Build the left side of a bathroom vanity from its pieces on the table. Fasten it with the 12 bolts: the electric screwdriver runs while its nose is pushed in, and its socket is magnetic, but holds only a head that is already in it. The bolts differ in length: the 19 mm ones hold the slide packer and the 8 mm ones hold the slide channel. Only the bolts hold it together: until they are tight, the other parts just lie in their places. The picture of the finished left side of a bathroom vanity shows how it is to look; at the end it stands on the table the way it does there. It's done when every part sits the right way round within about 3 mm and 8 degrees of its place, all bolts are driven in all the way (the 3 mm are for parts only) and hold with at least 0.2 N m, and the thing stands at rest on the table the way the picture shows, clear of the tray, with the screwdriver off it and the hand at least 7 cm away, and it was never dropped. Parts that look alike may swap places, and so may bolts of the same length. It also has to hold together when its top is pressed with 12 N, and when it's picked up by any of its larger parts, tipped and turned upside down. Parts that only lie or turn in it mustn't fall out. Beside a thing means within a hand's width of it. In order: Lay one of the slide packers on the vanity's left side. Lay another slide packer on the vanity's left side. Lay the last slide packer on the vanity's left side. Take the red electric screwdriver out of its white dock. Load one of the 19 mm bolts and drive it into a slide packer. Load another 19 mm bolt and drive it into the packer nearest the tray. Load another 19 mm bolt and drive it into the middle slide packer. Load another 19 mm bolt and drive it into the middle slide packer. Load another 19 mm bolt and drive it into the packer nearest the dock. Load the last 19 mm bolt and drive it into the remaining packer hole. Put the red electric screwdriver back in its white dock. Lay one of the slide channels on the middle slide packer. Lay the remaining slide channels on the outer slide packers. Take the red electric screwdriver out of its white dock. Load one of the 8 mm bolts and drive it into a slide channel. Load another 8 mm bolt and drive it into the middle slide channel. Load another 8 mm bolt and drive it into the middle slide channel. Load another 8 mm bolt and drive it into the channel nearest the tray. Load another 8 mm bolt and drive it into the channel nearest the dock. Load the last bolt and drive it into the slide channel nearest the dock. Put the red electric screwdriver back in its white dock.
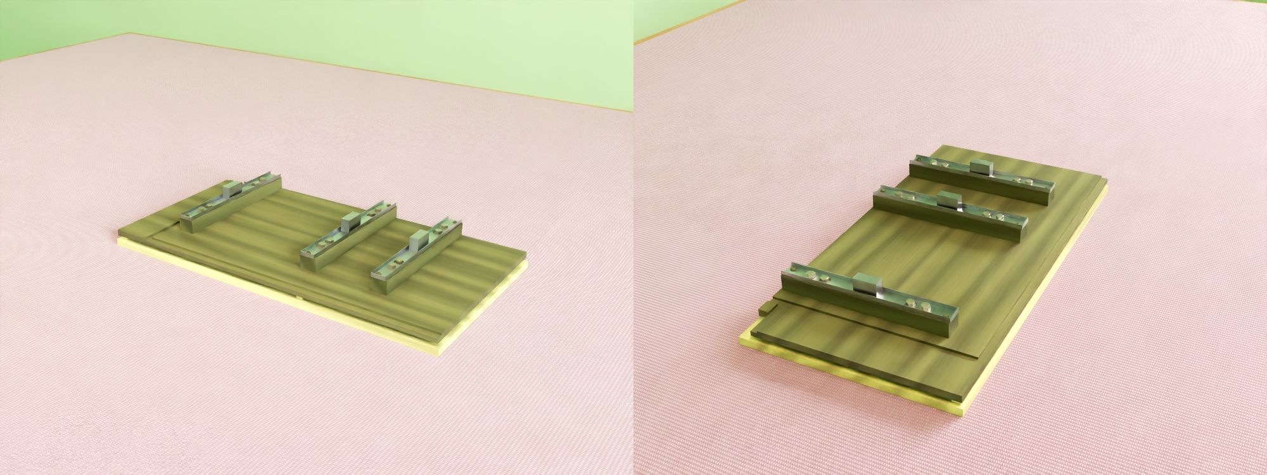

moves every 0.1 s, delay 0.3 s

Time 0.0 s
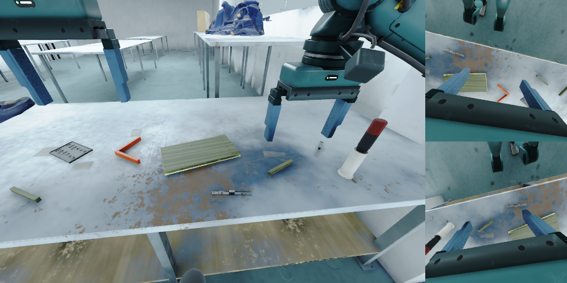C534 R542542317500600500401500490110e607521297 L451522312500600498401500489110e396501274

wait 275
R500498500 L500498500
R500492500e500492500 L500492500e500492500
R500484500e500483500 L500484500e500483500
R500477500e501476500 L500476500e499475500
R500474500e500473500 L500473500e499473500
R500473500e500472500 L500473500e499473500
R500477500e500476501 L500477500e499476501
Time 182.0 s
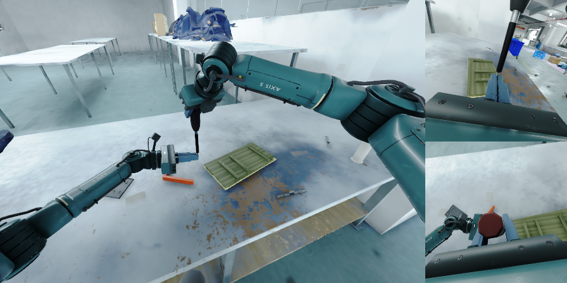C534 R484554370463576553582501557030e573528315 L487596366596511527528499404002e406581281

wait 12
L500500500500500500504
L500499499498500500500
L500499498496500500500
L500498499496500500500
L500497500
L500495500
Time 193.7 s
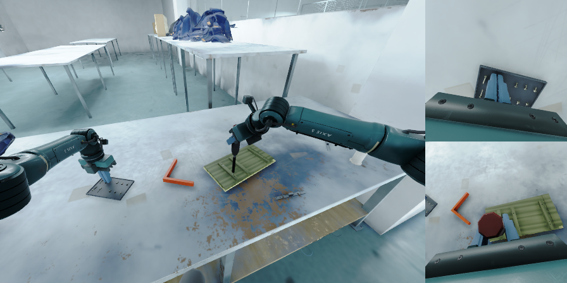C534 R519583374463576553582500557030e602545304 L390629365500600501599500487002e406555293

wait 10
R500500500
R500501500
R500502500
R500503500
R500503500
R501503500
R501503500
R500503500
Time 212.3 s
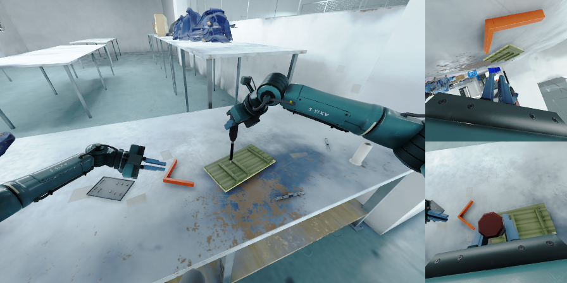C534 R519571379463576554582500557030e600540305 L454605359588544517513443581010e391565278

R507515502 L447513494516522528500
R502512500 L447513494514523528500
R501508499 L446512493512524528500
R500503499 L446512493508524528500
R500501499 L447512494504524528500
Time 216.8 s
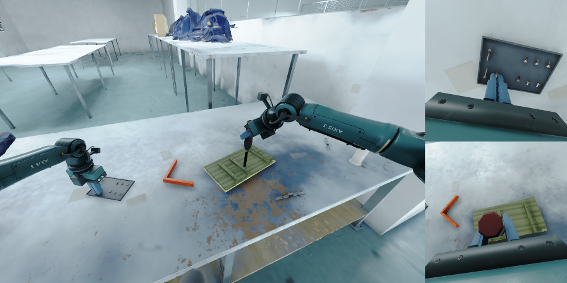C534 R532583383463576554582500557030e606546300 L388630351500600501598500481002e387554279

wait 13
R500500500
R500502500
R500503500e501498500
R499503500 Le499498501
R499502500
R499502500
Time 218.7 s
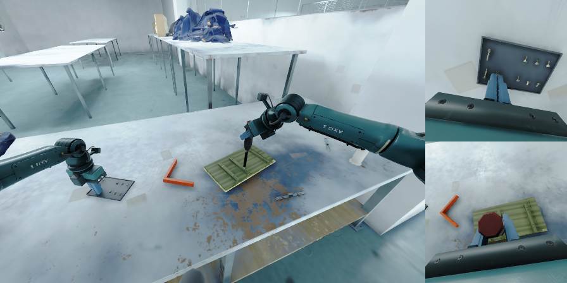C534 R532584383463576554582500557030e606546300 L388630351500600501598500480002e387554279

R500504499
R500503500
R500502500
R500502500
hold
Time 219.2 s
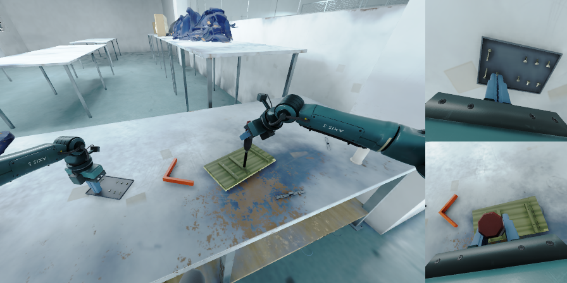C534 R532584383463576554582500557030e606544301 L388628351500600501598500480002e387552279

hold
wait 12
R500501500
R501500500
R501499500
R500498500
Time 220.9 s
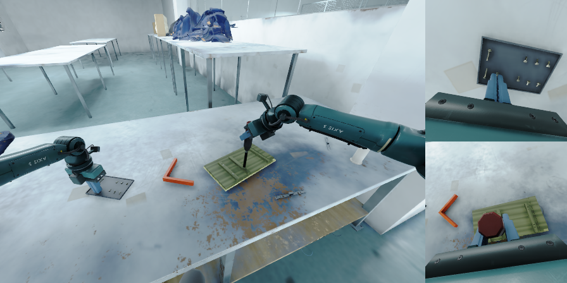C534 R532584383463576554582500557030e607545301 L388628351500600501598500480002e387552279

hold
R499500501
R500501501
R500501500
hold
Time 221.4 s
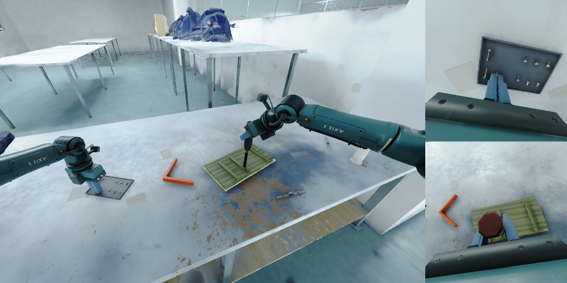C534 R532584383463576554582500557030e607545300 L388628351500600501598500480002e387552279

hold
hold
hold
hold
hold
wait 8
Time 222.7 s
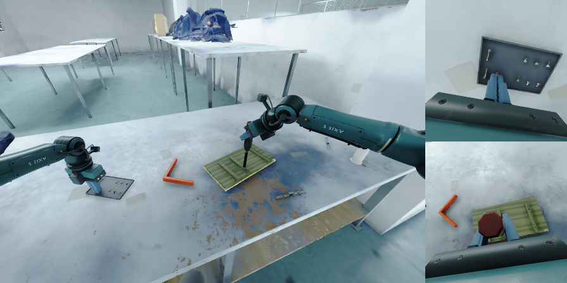C534 R532584383463576554582500557030e607545300 L388628351500600501598500480002e387552279

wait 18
R500502500 L500500499
R500504500 L500492499
R500506500 L502482500501501499500
R500507500 L512472502503505496500
R500508500 L525471504505510491500
L542476506508517486500
L554483506511521482500
R500506500 L560490506513522481500
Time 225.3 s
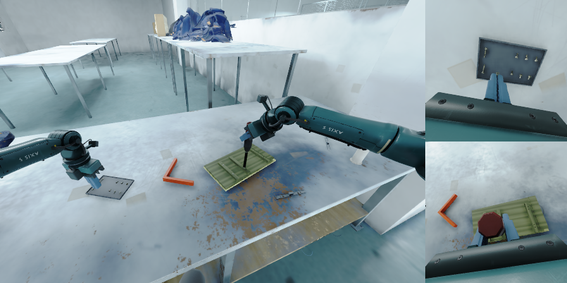C534 R532585383463575554582500557030e607545301 L391620351504600504597497476002e385549277

L559493507514520480500
L560493508515519479500
L560491508516518479500
L561491508518515479500
L559490508519512479500e504519497
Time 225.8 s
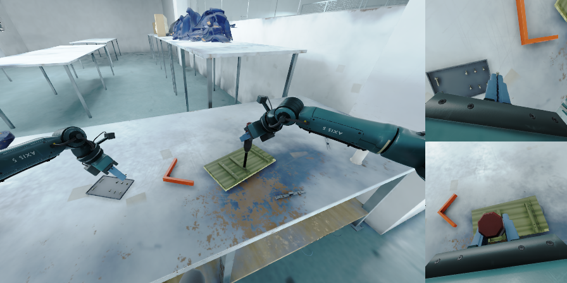C534 R532585383463575554582499557030e607545301 L419613355539591517578478441002e382550273

R500506500 L559489508520509479500
L559488508521507479500
L559489507521505479500
L556489507522502480500
L553489508521498482500
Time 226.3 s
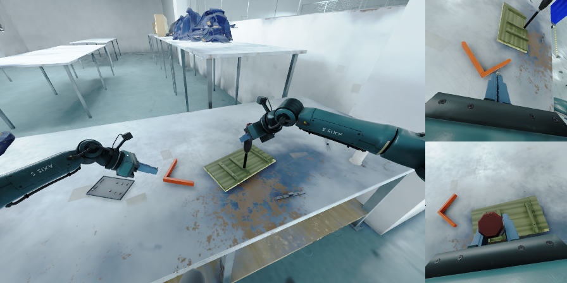C534 R532586383463575554582499557030e607546301 L450608359573561531553479417002e384561273

R501506500 L548490508519495484500
L541491507515495487500
L532491506511496490500
R500506500 L522490506507497494500
L514491506504499497500
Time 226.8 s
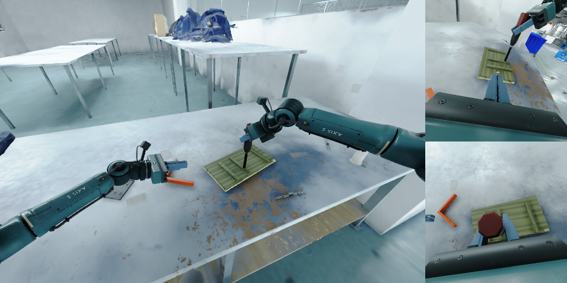C534 R532586383463575554582500557030e607546300 L478602363586521547549495413002e394580271

L508494505
L505496504500500500500
hold
hold
R501506500
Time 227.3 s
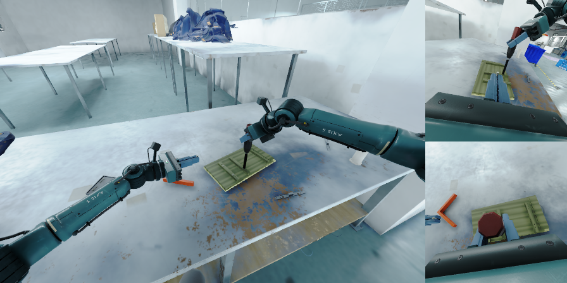C534 R532586383463575554582500557030e607546300 L487598366585510551551499414002e402588272

L500501500
hold
R500506501
hold
hold
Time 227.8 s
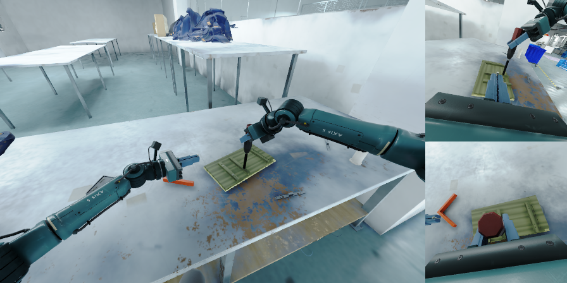C534 R533587383463575554582500557030e607546300 L487597366585510552552499414002e402587273

hold
R501506500
hold
hold
R500506500
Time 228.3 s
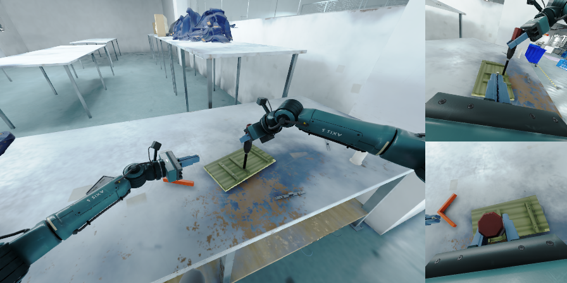C534 R533587383463575554582500557030e607546300 L487597366585510551552499414002e402587273

hold
hold
hold
hold
R500506500
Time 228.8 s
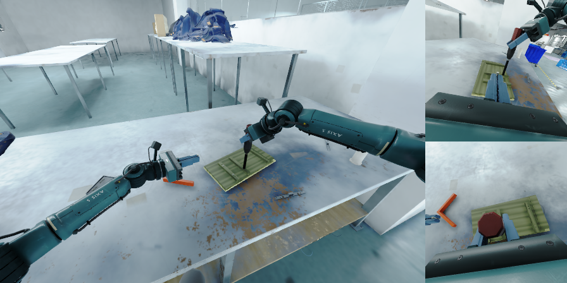C534 R533587383463575554582500557030e607546300 L487597366585510551552499414002e402587273

hold
hold
hold
hold
hold
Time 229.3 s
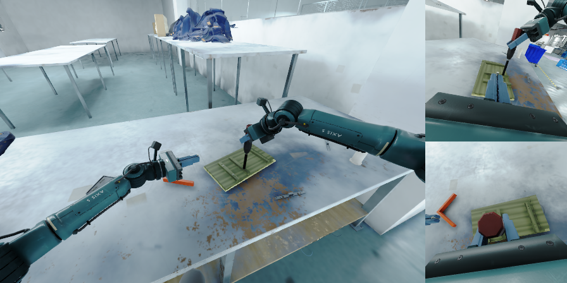C534 R532587383463575554582500557030e607546300 L487597366585510551552499414002e402587273

R501505501
R500505501499500500500
hold
hold
hold
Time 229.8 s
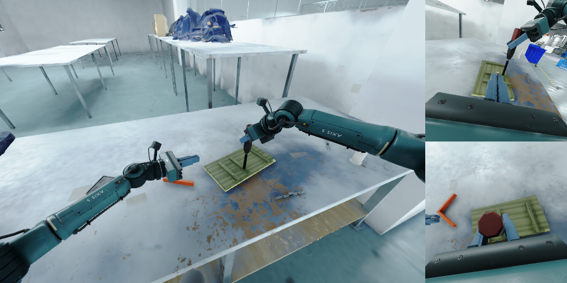C534 R533587383463575554582500557030e607546300 L487597366585510551552499414002e402587273

hold
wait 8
R499503502498500499500
R497500504497500498500
R494501509493500495500
R490504515488500491500
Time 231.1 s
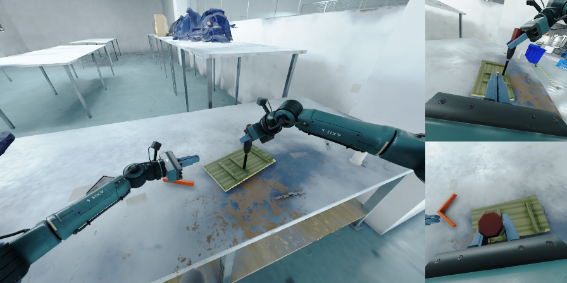C534 R533587383463576554582500557030e607546301 L487597366585510551552499414002e402587273

R487508519485500489500
R487510520484500488500
R488511519485500489500
R489511517487500490500
R490510514489500491500
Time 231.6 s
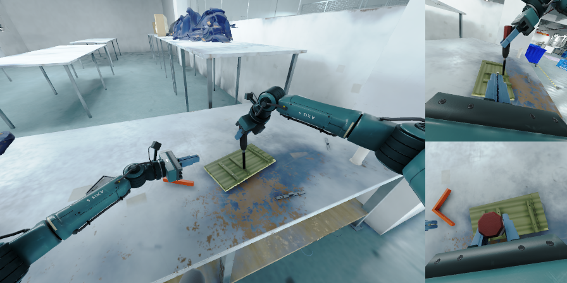C534 R528588389473589538582500557030e594543309 L487597366585510552552499415002e402587273

R493505510493500494500
R495500507497500497500
R496492505
R496485504502500501500
R495480501502500502500
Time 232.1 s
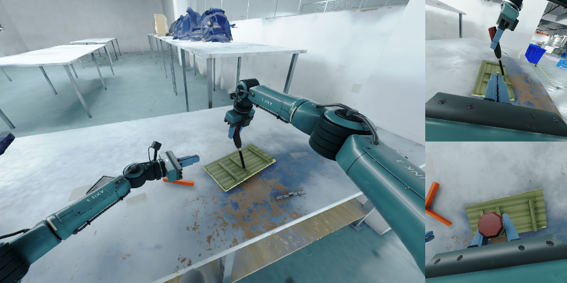C534 R523592396488598518582500557030e563540317 L487597366585510551552499414002e402587273

R492478497503500502500
R483474490506500504500
R475471482509500506500
R470468475510500508500
R468465471511500509500
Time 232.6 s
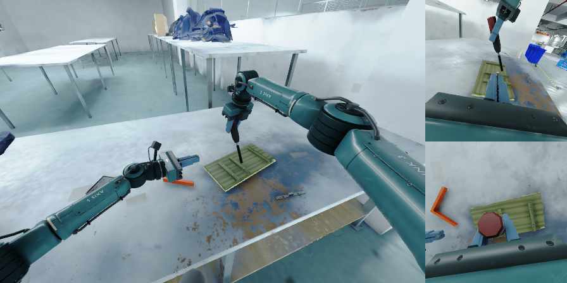C534 R520584396485596522582499557030e561537317 L487597366585510551552499414002e402587273

R467465469512500509500
R468465469512500509500
R468467470511500508500
R469469472511500507500
R471477477508500506500
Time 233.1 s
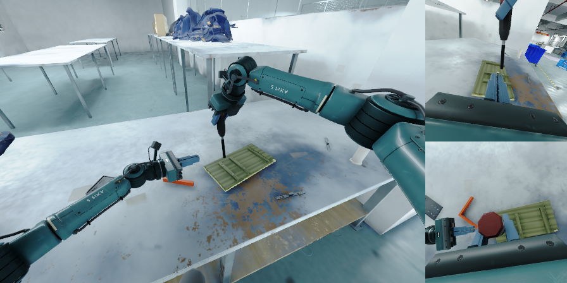C534 R504567383472587541582500557030e577532315 L487597366585510551552499414002e402587273

R474485482505499505500
R478495489503499502500
R482500494
R488502497500500500500
R493501499
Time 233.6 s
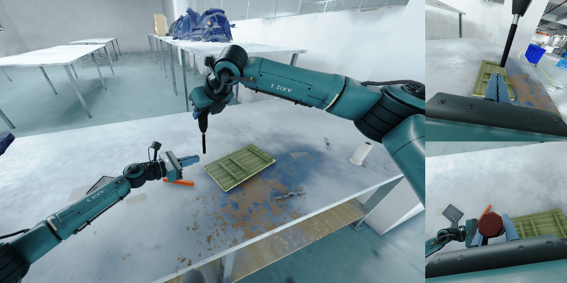C534 R489556371463576553582501557030e579528314 L487598366585510551552499414002e402587273

hold
hold
hold
hold
hold
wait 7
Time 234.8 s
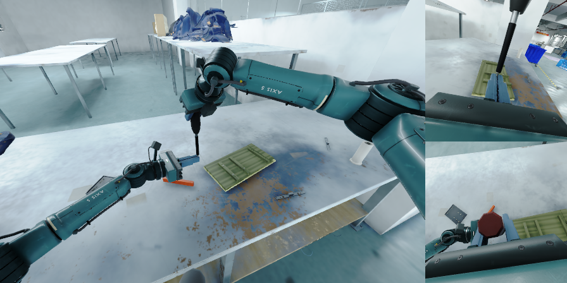C534 R484556370463576553582500557030e574528315 L487598366585510551552499414002e402587273

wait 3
L500499500500500500504
L500498500
L500497499
L500495499
L500494499
R500500500 L500491500
L500490500
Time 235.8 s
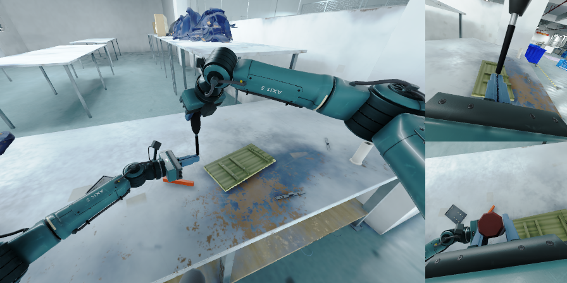C534 R484556370463576553582500557030e574528315 L487597366585510551552499414002e402587273

L500491501
hold
L501496500
hold
L501498500
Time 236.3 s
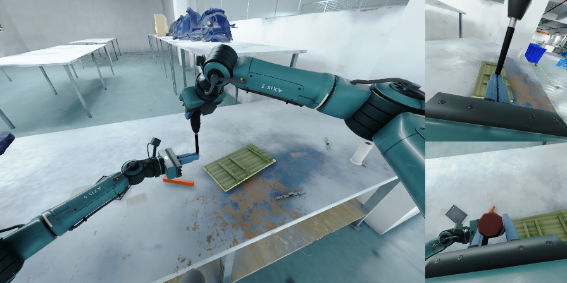C534 R484555370462576553582500557030e574527315 L487594366585511551552499414002e400584274

L500501500
L500502500500500499504
hold
hold
hold
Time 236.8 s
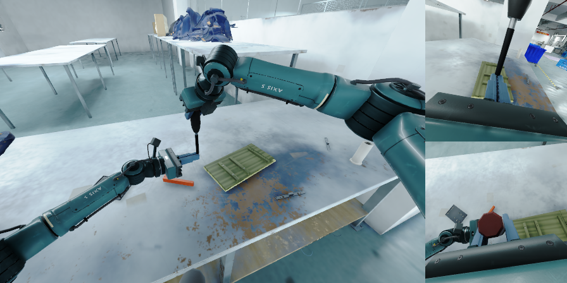C534 R484555370462576553582500557030e574527315 L487595366585511551552499414002e401585274

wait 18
L500499499501500500514
L500500499501500500508
L500501500
L500502500
hold
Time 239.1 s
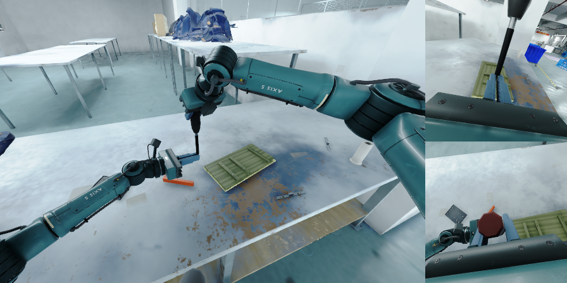C534 R484556370463576554582500557030e574527315 L487595366585511551552499414010e401585273

R504502502 L495501497
R510504506 L487502494499500500500
R520509514 L475505492497500504500
R529513521 L462510491493502510504
R537516525 L452513494489502516500
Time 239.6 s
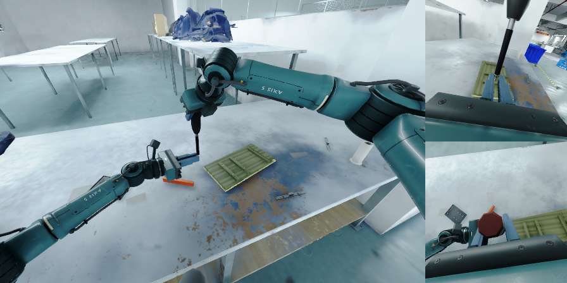C534 R485557370462576553582501557030e575528315 L486596365585510551552499414010e401586273

R542518526 L447516499485501520497
R543518527 L443517502483499522500
R543518528 L440516504481497523500
R540518527 L439516503480494522500e491462507
R537518524 L440515503481491522500
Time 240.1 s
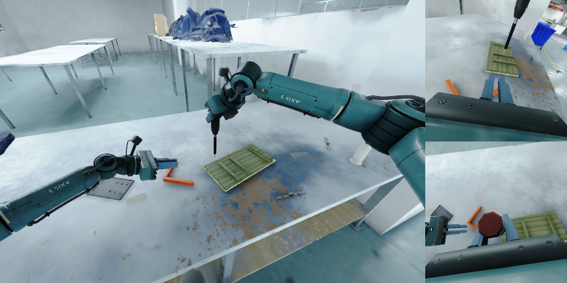C534 R503565382463576553582500557030e584534313 L464602362580539545551496414011e388573270

R530517519 L440515502481488522500
R521516513 L440514502481486521500
R511515508 L439512503482485521500
R504514503 L440512502483483521500
R501511500 L440512502483481520500
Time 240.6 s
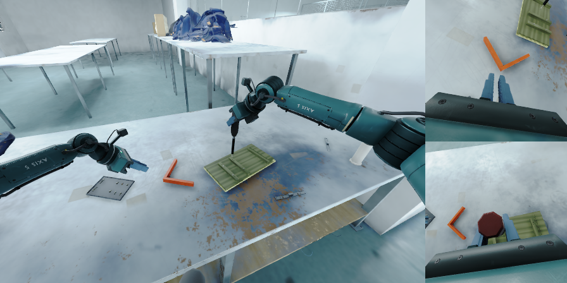C534 R521575395463576553582500557030e592541310 L432610364551579534566490425011e383556273

R500507500 L440513502484480520500
R500503500 L444512502486480518500
L450510500488481517500
L461511499491485513500
L473515500493489510500
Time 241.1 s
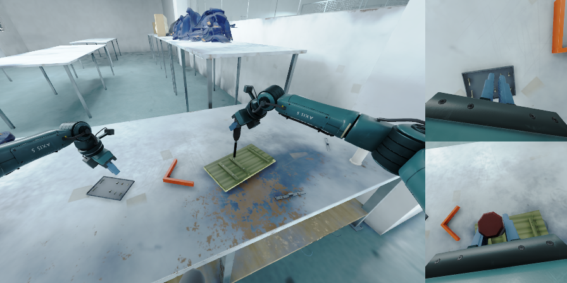C534 R523581396463576553582500557030e593544309 L400616364510598516588498453011e389549281

L485518500496494506500
L495516500498498503500
L499510500
L501505500
hold
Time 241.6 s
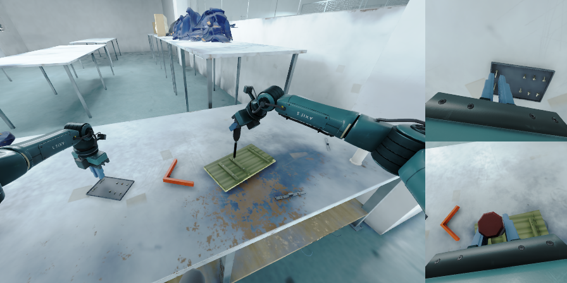C534 R523582396463576553582500557030e592544309 L384623364490600503596510473011e399551290

hold
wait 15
L500503500
R501500499 L500508500
R501501499 L500510500
R500502499 L499509500
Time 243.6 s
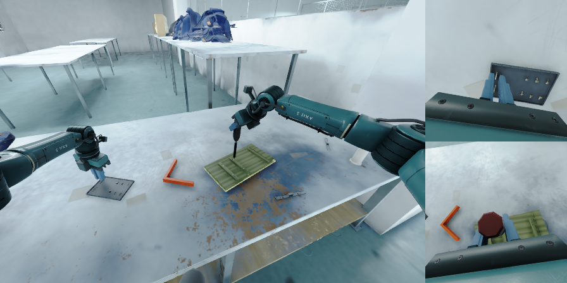C534 R523582396463576553582500557030e592544309 L384625364490599502596510473011e401553290

R500502500 L499505500
L500502500
hold
hold
L500500500500500500496
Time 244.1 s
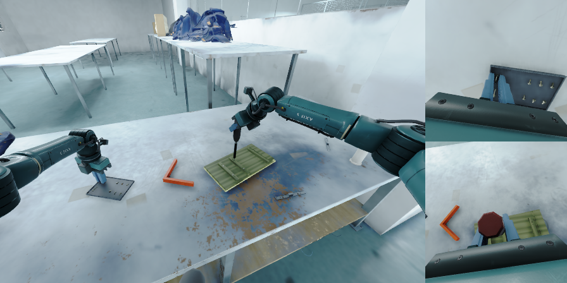C534 R523583396463576553582500557030e593545309 L384629364490599502596510472011e403555291

hold
hold
hold
hold
hold
hold
